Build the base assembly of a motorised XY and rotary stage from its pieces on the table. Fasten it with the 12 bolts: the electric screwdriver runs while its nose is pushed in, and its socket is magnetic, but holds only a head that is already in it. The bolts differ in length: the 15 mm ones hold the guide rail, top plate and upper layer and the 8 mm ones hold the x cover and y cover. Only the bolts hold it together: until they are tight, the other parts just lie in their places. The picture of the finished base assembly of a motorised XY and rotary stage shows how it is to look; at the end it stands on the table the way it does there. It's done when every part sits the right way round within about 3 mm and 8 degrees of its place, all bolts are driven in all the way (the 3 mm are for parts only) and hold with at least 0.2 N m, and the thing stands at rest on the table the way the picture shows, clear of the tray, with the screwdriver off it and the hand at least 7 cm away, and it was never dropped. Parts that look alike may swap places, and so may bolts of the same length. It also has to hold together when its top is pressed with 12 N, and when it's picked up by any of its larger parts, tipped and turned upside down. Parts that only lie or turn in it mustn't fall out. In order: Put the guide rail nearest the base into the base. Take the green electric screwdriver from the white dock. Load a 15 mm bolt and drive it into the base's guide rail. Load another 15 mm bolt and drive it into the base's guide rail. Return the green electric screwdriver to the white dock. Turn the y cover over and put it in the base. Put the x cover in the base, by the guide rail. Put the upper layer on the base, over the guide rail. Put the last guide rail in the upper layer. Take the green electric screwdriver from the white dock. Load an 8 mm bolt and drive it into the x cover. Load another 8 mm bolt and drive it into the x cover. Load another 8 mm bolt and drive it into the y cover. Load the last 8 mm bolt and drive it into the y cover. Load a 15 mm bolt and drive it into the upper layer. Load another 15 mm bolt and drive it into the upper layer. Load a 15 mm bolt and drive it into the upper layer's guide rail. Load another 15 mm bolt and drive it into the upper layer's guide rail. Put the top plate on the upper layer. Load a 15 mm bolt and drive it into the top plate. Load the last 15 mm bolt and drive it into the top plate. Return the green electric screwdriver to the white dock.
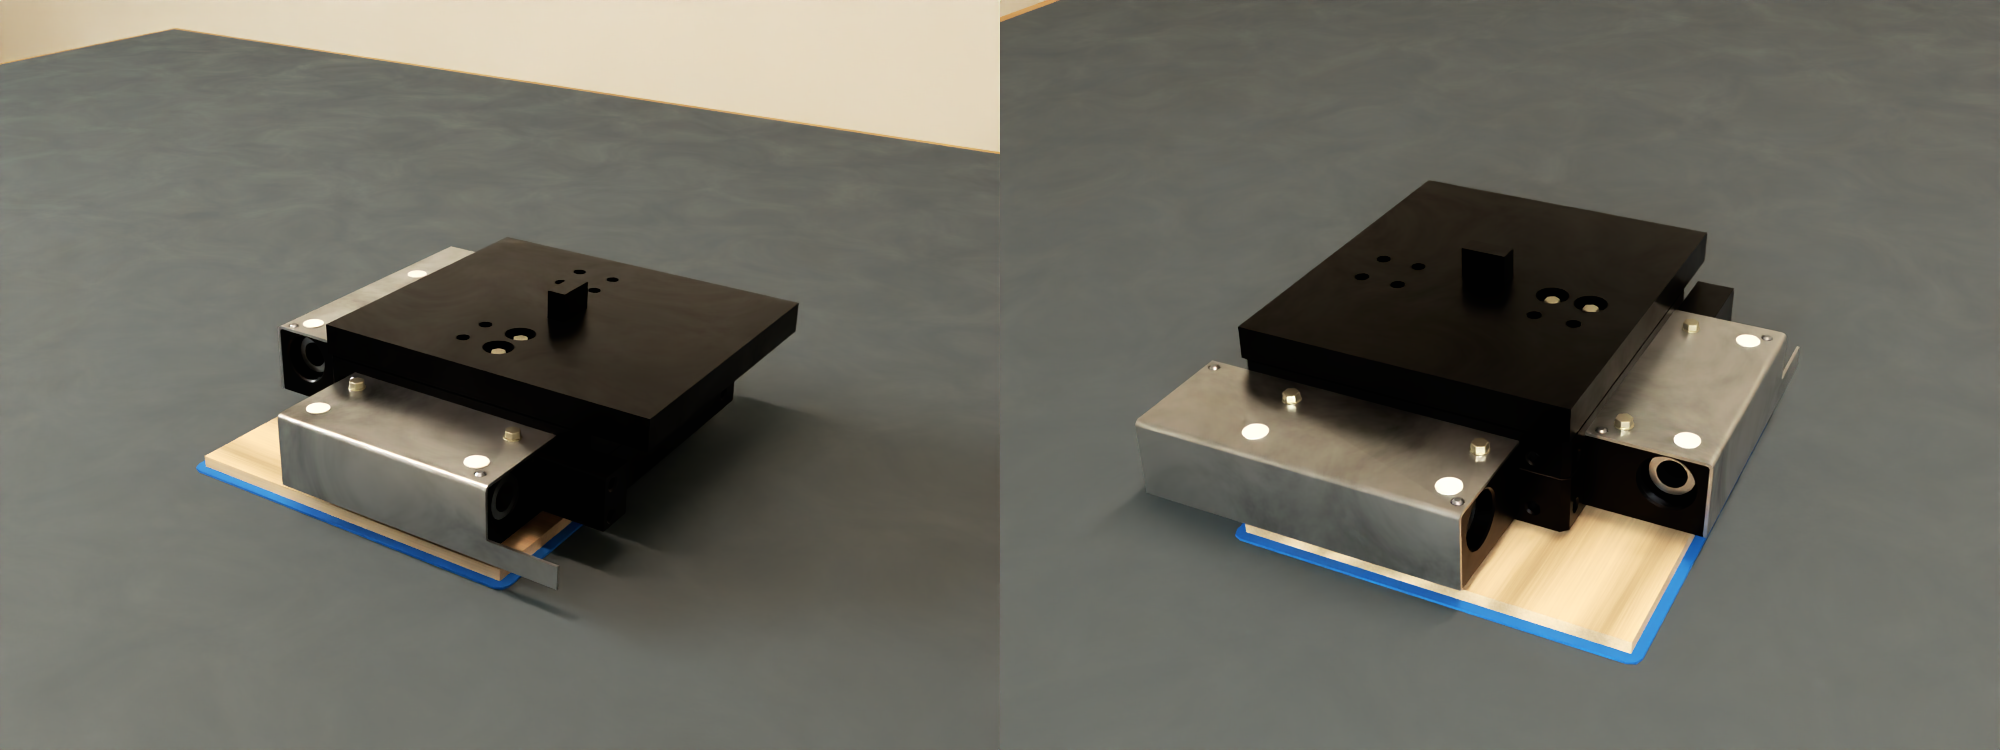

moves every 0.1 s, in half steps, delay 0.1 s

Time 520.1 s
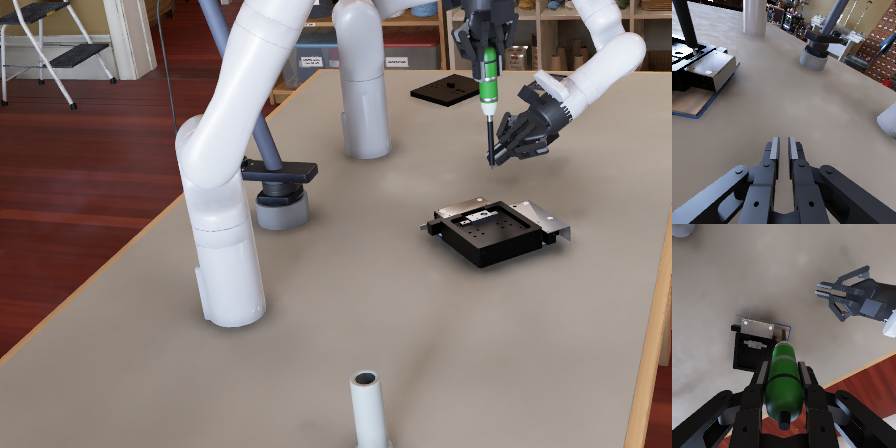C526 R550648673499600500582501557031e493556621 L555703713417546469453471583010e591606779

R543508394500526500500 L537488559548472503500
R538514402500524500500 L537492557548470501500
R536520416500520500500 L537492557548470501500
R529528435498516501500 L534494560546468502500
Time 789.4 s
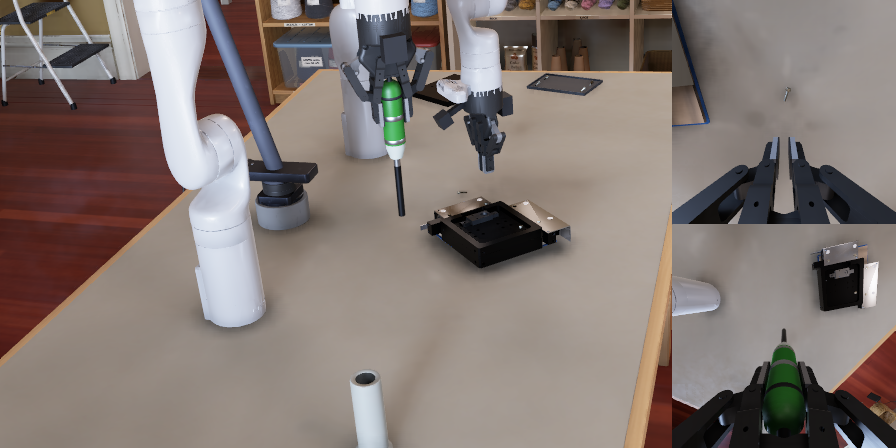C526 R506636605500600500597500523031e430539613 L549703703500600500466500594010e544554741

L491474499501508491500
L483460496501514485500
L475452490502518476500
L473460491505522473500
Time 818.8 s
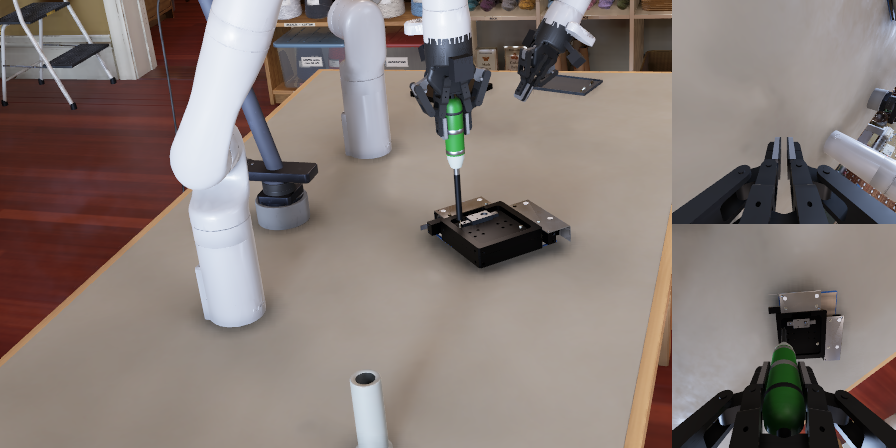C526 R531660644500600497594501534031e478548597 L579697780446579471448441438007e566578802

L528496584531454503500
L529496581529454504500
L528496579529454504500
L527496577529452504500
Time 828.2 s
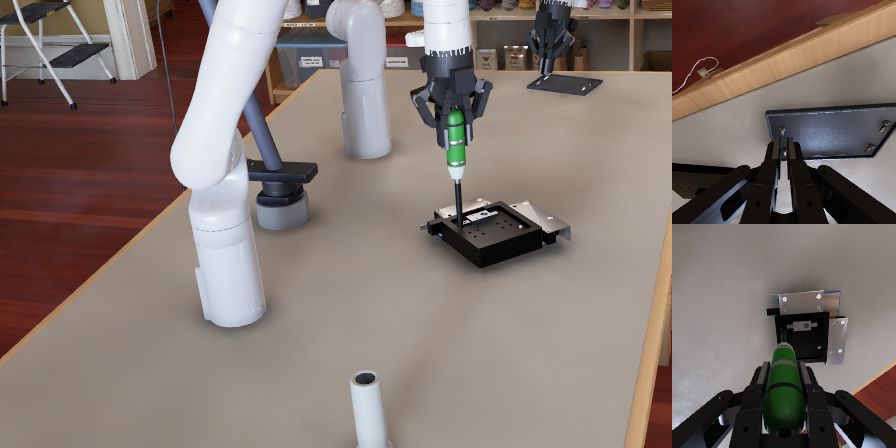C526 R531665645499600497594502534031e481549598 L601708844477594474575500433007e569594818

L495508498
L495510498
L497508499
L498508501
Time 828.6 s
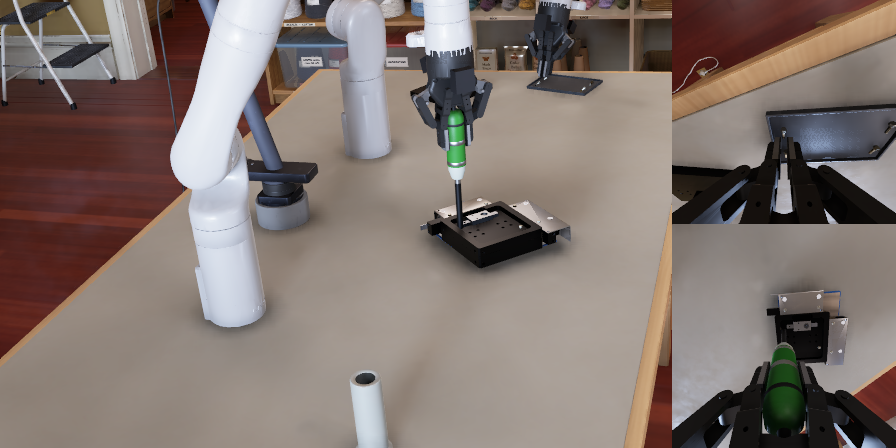C526 R531665645499600497594502534031e482550598 L600709844478594474575500433007e569594818

R499512498 L500508500
hold
L498506501
hold
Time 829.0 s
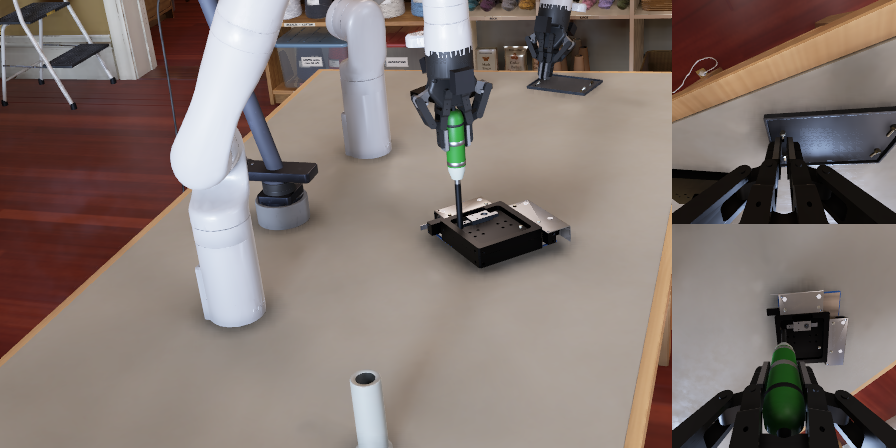C526 R531665645500600497594502534031e481549598 L601710844478594474575499433006e570595818

hold
hold
hold
R502512499
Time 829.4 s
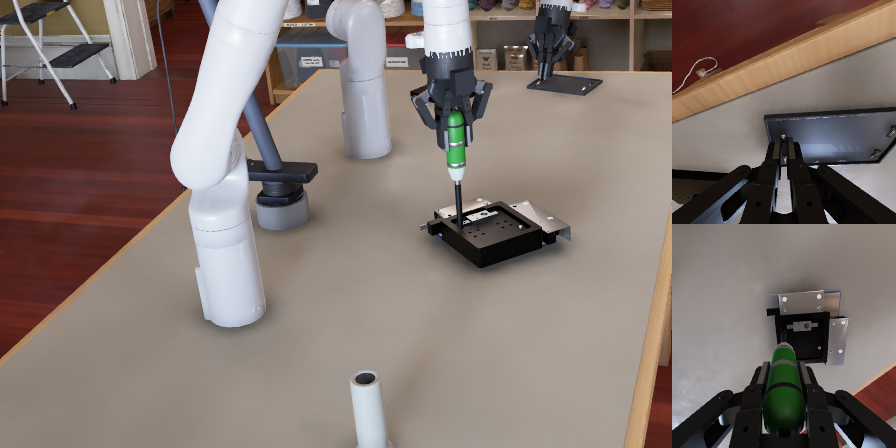C526 R531665645500600497594502534031e481549598 L601711844478594474575500433006e570595818

L498504501500500500494
hold
hold
hold
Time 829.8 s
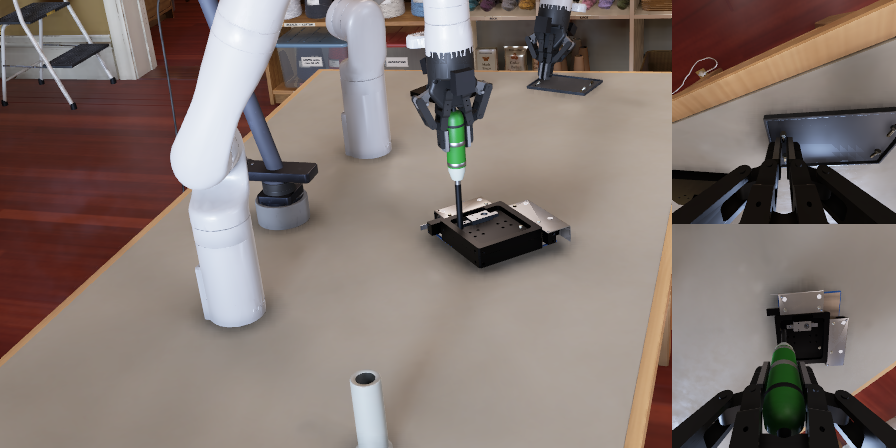C526 R531666645499600497594502534031e482550598 L600711844478594475574500433002e570594818

hold
L498502501
R500510500
hold
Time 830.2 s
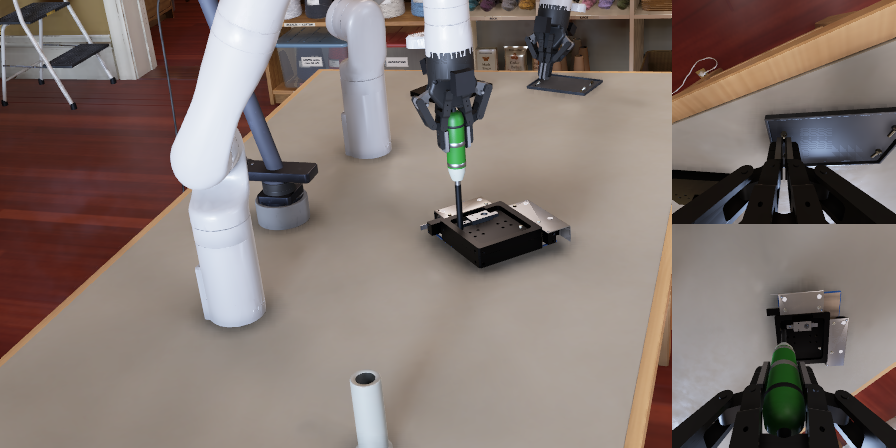C526 R531666645499600497594502534031e482550598 L600711844478594474574499433002e570594818

R500512500
hold
hold
hold
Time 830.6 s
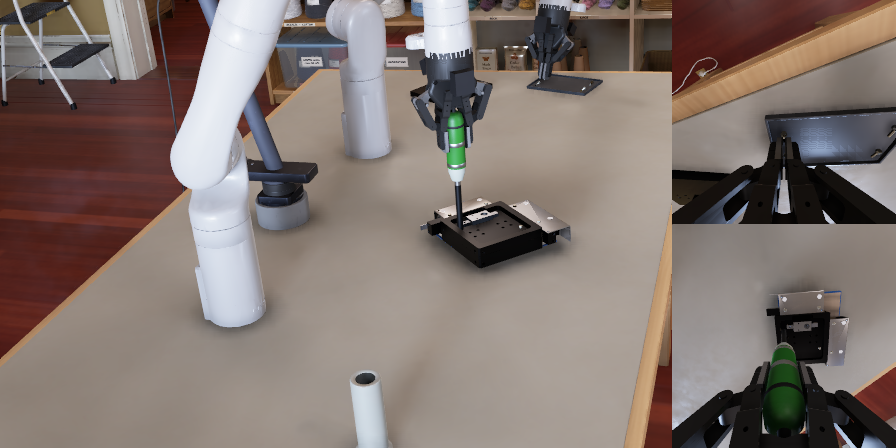C526 R531666645499600497594502534031e482550598 L600711844478594474574499433002e570594818

hold
hold
hold
hold
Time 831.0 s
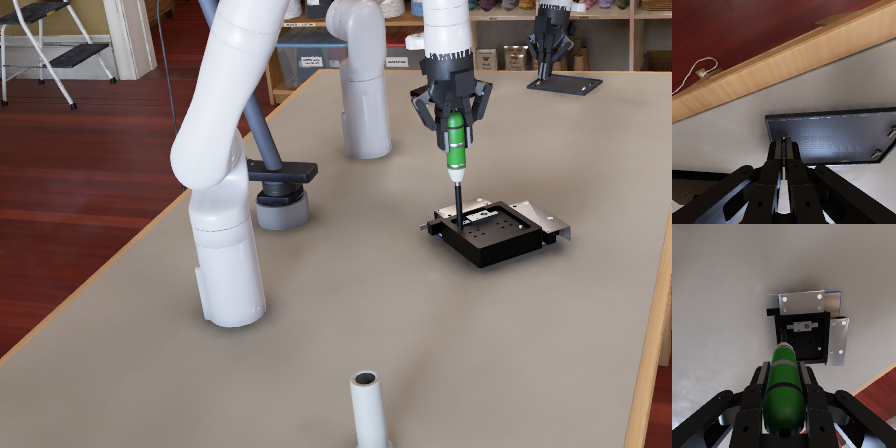C526 R531666645499600497594502534031e482550598 L600711844478594474574499433002e570594818

R502512499
hold
hold
hold
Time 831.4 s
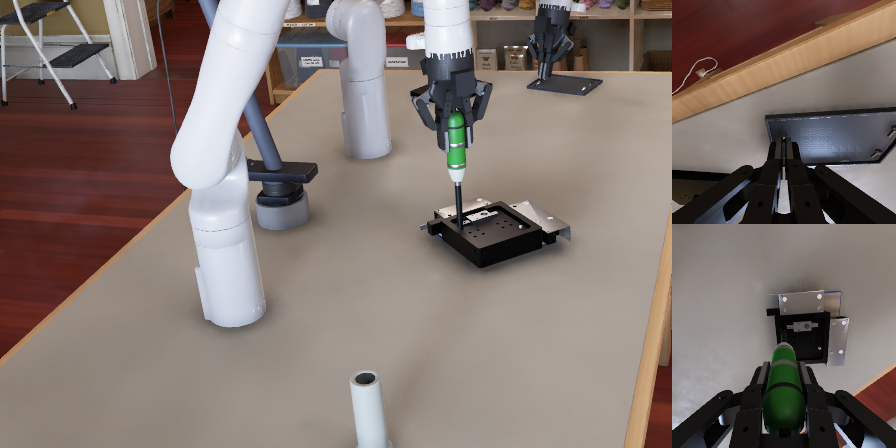C526 R531666645499600497594502534031e482550598 L600711844478594474574499433002e570594818

hold
Re495496508
hold
R500512500
hold
L500496500
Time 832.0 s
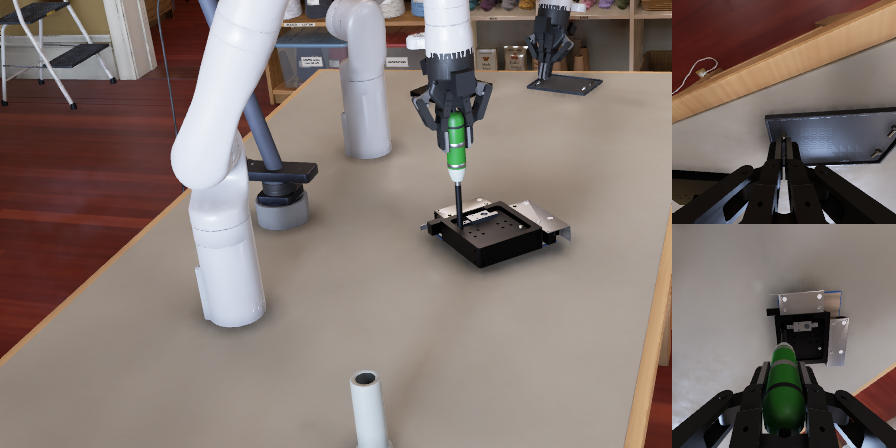C526 R531666645499600496594502534031e481549599 L600711844478594474574499433002e570594818

L500484500
L499472496500502500500
L502460489497508499500
L505460473496516500500
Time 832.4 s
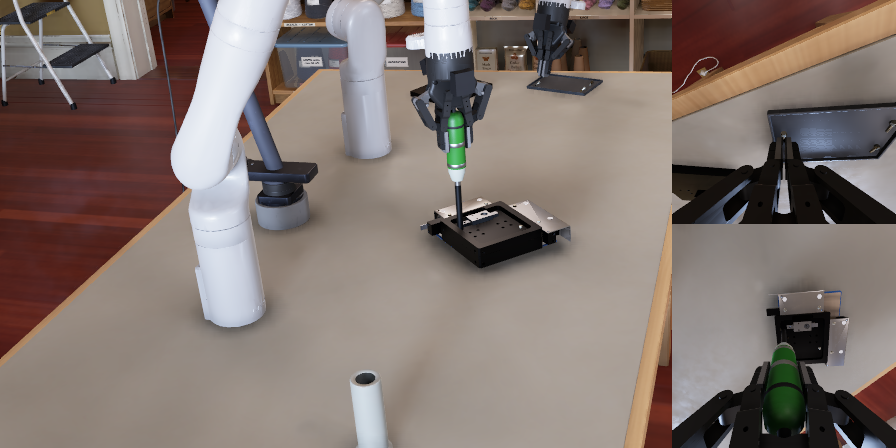C526 R531666645499600496594502534031e481549599 L600708844478594474574499433002e569593818

R502510499 L504466454491528499500
R502504499 L503474435489540500500
R500492500 L499482425485548499500
R500478500 L500486415482550498500
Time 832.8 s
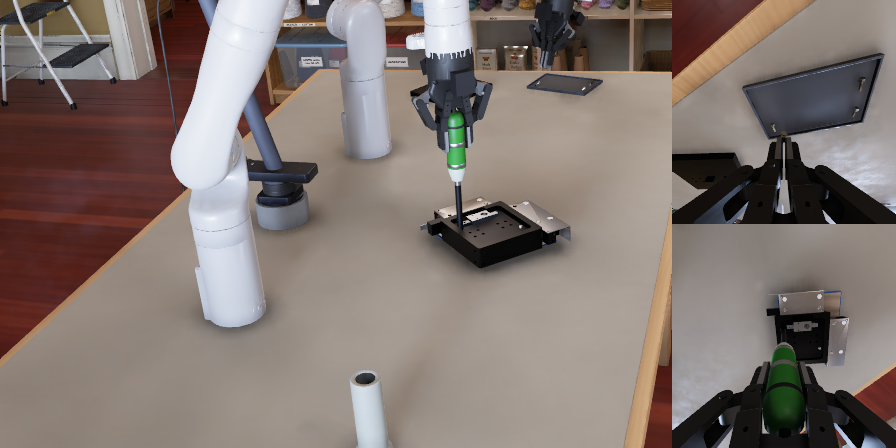C526 R531666645499600497594502534031e481549599 L600701836474593474560495420002e568588813

R501464502 L496488416481550496500
R502448506 L495492414480550497500
R501450513 L492492417478550498500
R501462519 L490492416478550498500
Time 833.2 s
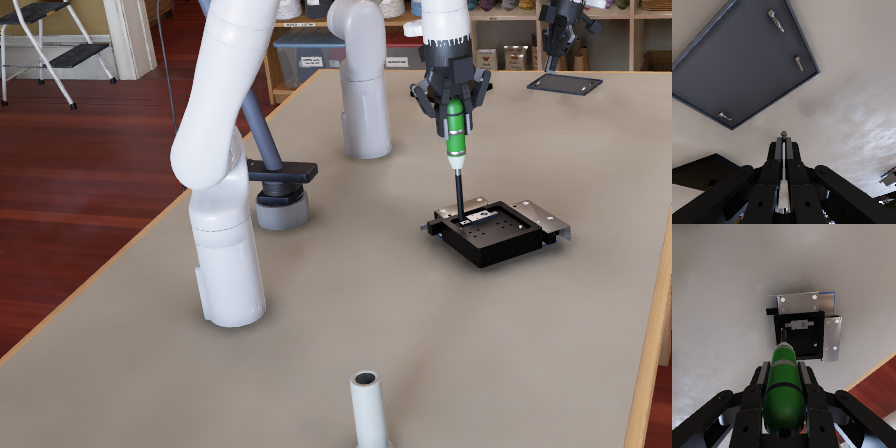C526 R531658645501600498594500534031e476547599 L600698816465590473523480405002e570584805

R502472527 L490496416476548498500
R504478533 L488494417475548497500
R506486534 L482498419475548497500
R507490536 L479500418473548497500
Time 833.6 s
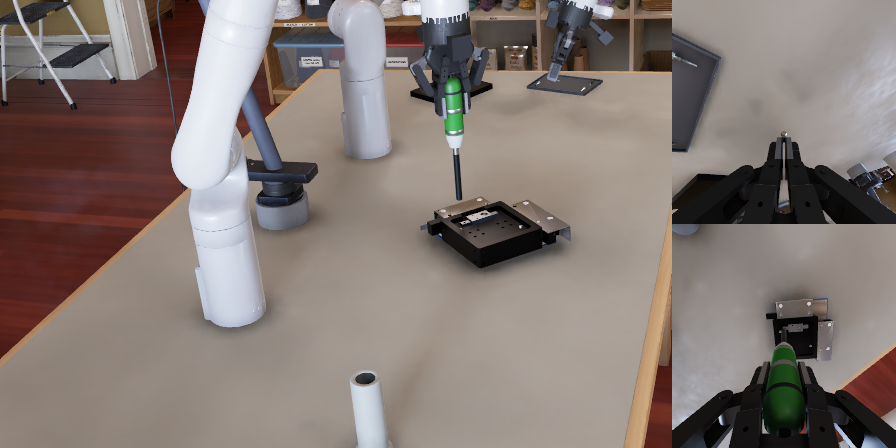C526 R531653650501600497594500534031e477547601 L598697801458586472493466406002e571583802

R505494536 L479500418471546498500
R505494541 L476500421471546498500
R507494540 L475498422471544496500
R507494540 L475498422468544495500
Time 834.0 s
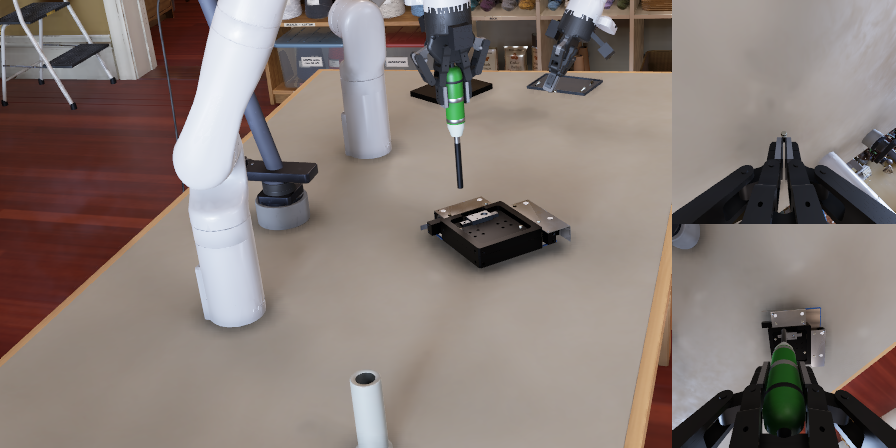C526 R533651659500600497594501534031e483549606 L593697782449581472458448425002e572582798

R507492540 L472498425469544497500
R507492540 L470500421467544498500
R507494540 L468502420466542496500
R507494540 L465502424464540496500
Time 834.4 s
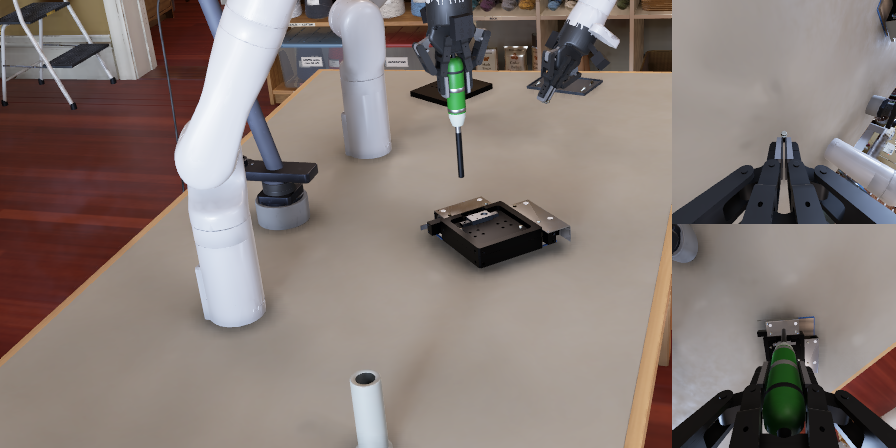C526 R534650666501600497594500534031e486551609 L587697767443577471439437452002e574584796

R507492540 L465502424464540496500e511518502
R506494538 L463502424464540496500
R504496539 L460504423464540495500
R505496541 L458504424462538495500
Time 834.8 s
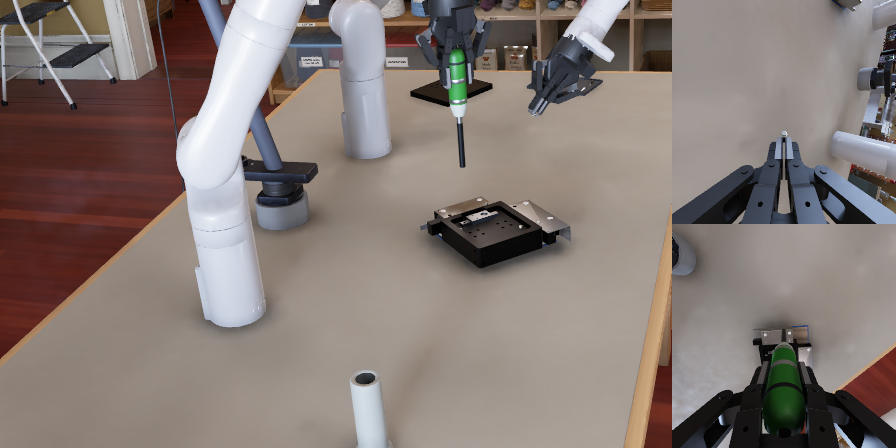C526 R536649675500600497594501534031e491554616 L579697749436571470428431493002e577588795

R505496541 L461502425460538496500
R507494540 L460504429460536496500
R507494540 L455504432460536496500
R507496540 L452506435460536496500
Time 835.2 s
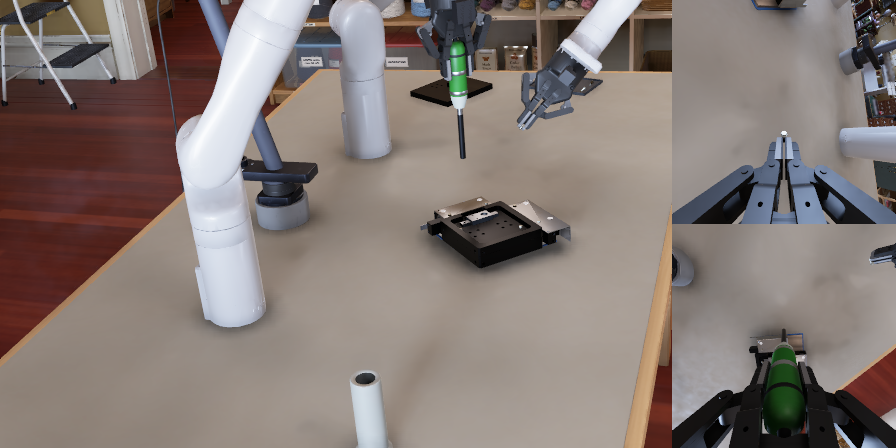C526 R537648684500600497594501534031e495557622 L570698734430564470429438532002e582594794

R505498541 L451504433457534495500
R505500541 L451504433456532496500
R504504539 L452508435456532496500
R503510537 L451510438456532496500
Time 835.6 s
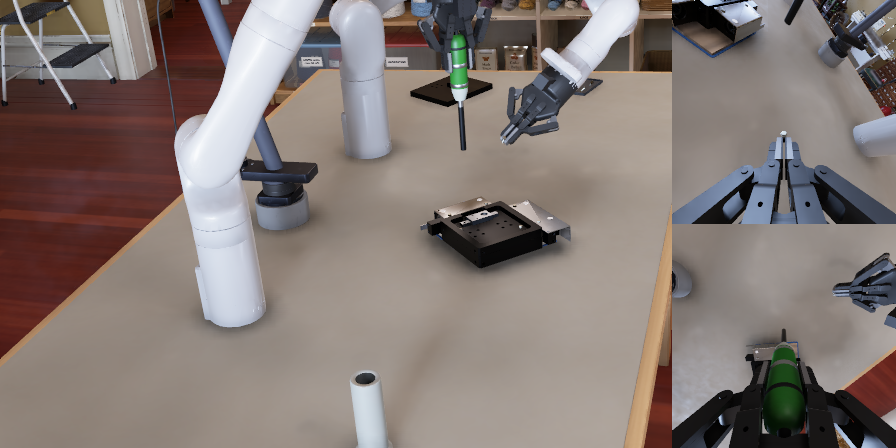C526 R538648692500600497594501534031e498560628 L560699720424558470440455566002e587603793

R505516535 L448510436456530496500
R504520528 L445512440456528496500
R506526517 L451516444457526495500
R504532509 L456518452463522497500
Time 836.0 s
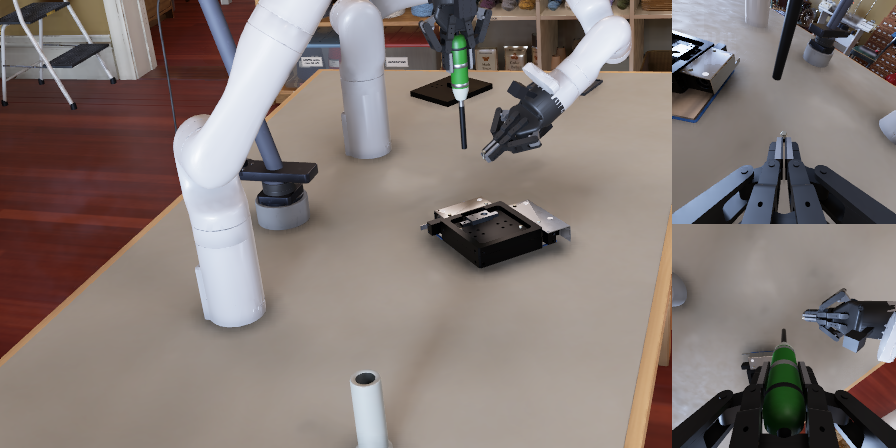C526 R539651698500600497594501534031e500563633 L550701709420552470454478586002e591613791

R499534503 L468522467471516498500
R499532503 L481526479482510498500
R500526500 L492524490491506499500
R501520497 L496520495497502499500
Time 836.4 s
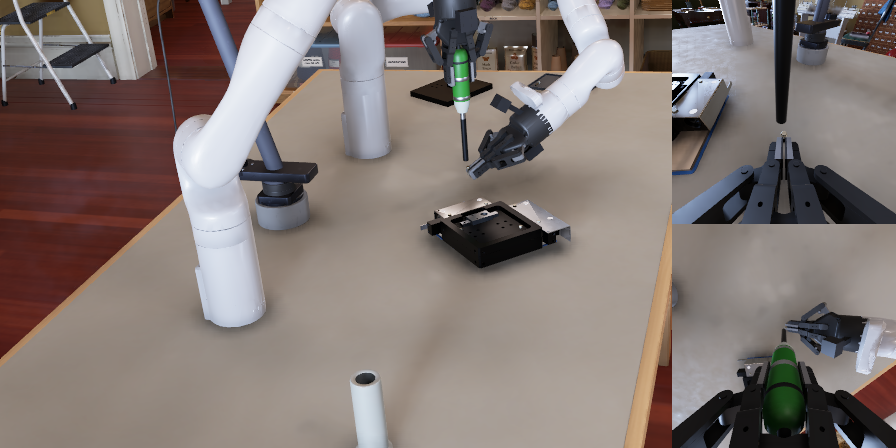C526 R539658700501600497594500534031e502565634 L543706701417546470465499594002e594625789

R501510497 L499512498
R500504500 L500506500
hold
hold
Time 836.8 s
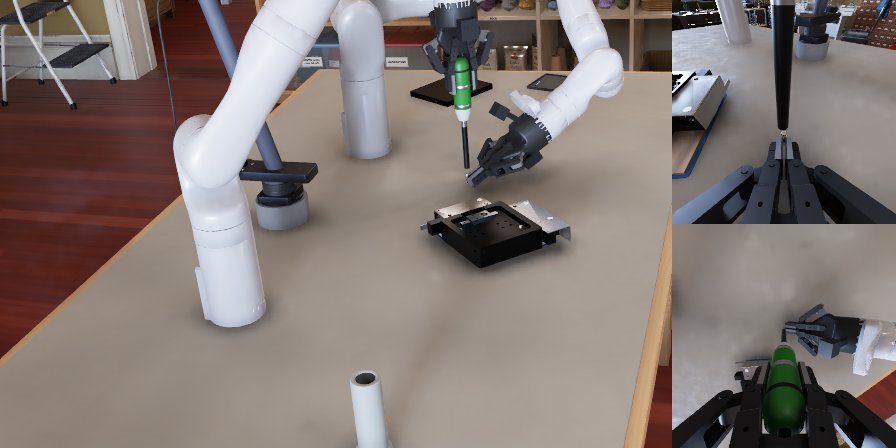C526 R539661700501600497594500534031e502565634 L543709701417546470466500594002e595627788

R500498500
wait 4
R500500500
R500506500
R500510500
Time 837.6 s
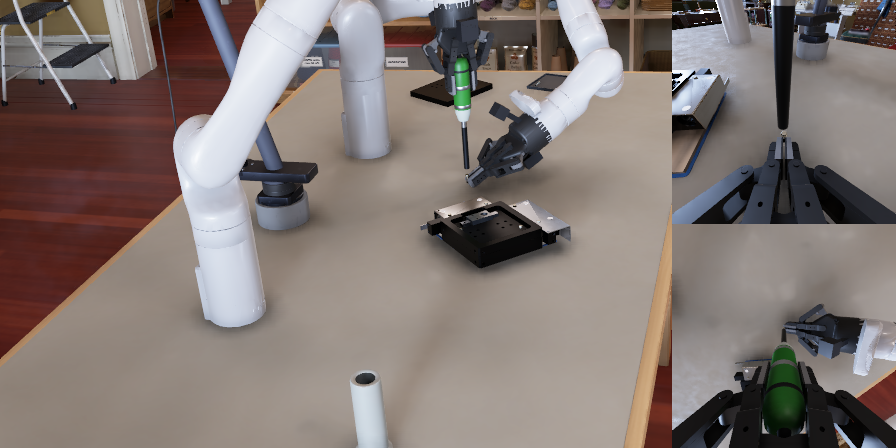C526 R539662700501600497594500534031e502565634 L543709701417547470466500594002e595627788

R499510498
R500504500
R500502500 L500498500
hold
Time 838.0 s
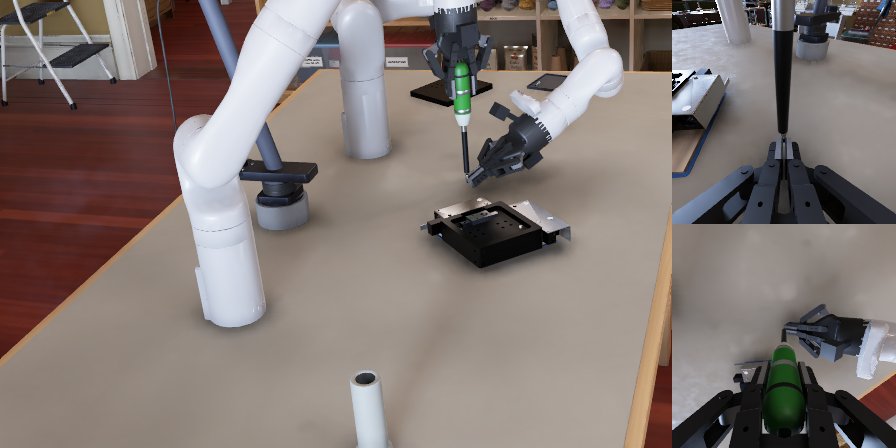C526 R539664700501600497594500534031e503566634 L543709701417547470466500594002e595627788

hold
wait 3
R498500501
hold
hold
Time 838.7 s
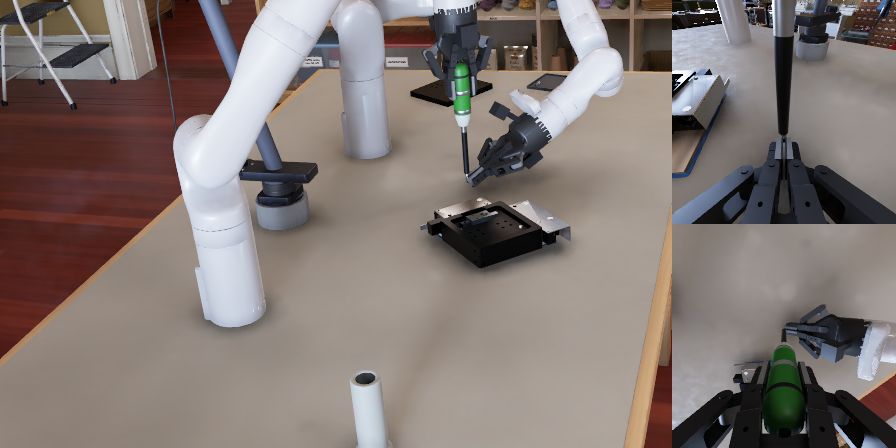C526 R539664700501600497594500534031e503566634 L543709701417547470466500594002e595627788

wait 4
R500500500500496500500
R500502500500476500500
R502502499500456500500
R503500501500446500500
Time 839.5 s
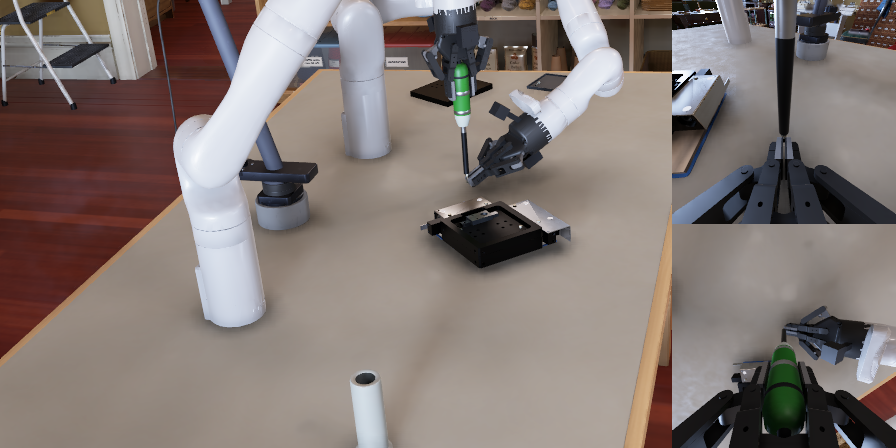C526 R539664700501600497592500540031e503566634 L543709701417547470466500594002e595627788

R503498501500446500500
R500500500498446501500
R500500500500446500500e518514487
R500500500500446500500
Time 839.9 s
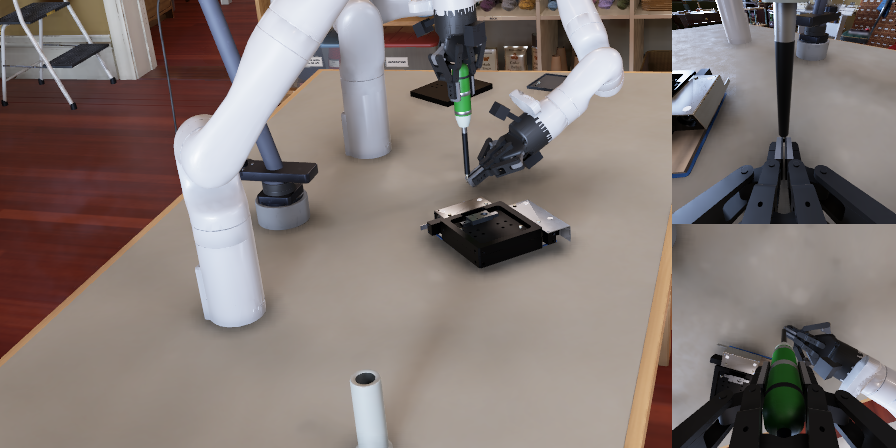C526 R539665700502600497566501575031e507568631 L543709701417547470466500594002e595627788

R500498500500454500500
R500498500500484500500
R500500500501512502500
R498500501501516502500
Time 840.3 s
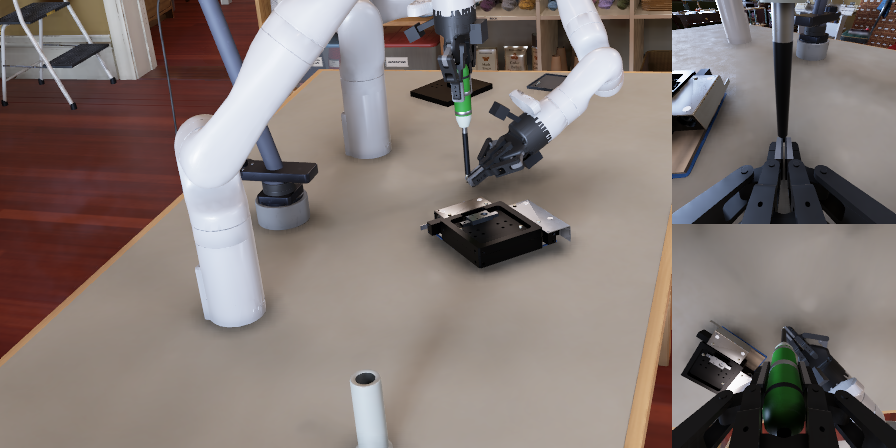C526 R539664699502600498546500589031e508569629 L543709701417547470466500594002e595627788

hold
R500498500
hold
hold
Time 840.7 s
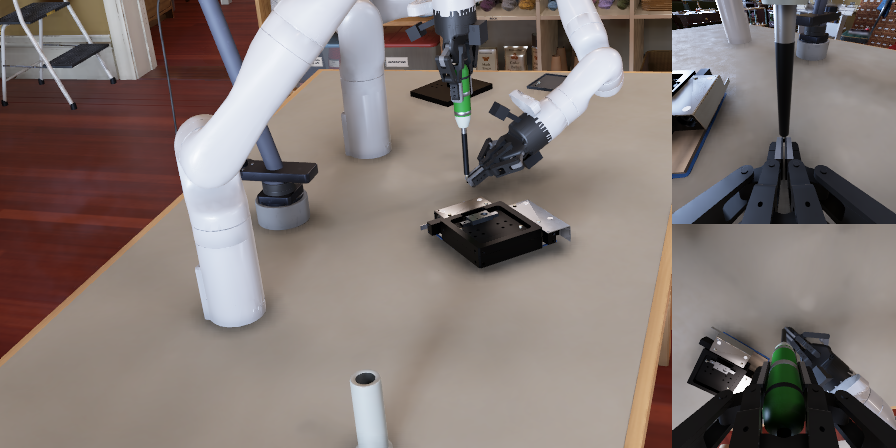C526 R539665700502600498552501585031e508569629 L543709701417547470466500594002e595627788

hold
hold
R500496500
hold
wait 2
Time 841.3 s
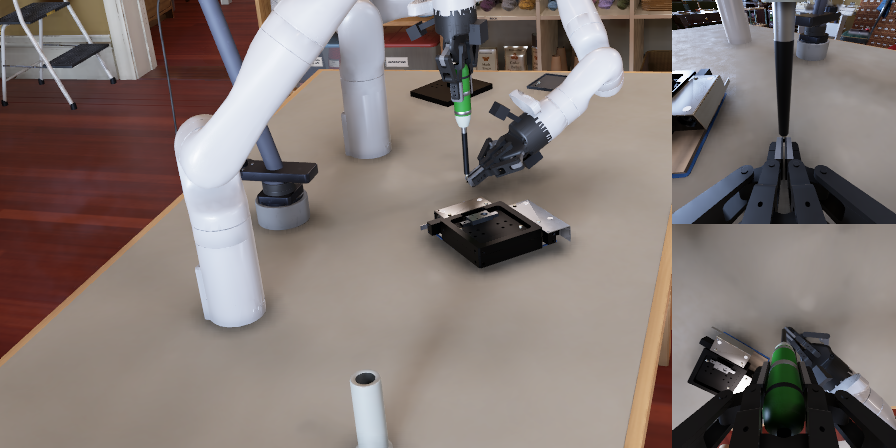C526 R539664700501600498552501585031e508569629 L543709701417547470466500594002e595627788

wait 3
R500498500499484498500
R501500502499462498500
R501500502500448500500
R500502500499446503500
